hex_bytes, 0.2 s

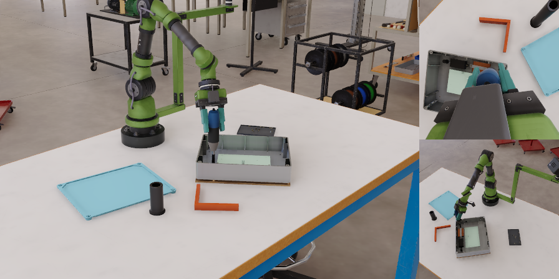R 16 620 1562, 11 88 -45, -97 -1 -26, 42. Camera 803, 0 39 92, 100 0 0

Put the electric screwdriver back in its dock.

8377FB7AA800800800FBF
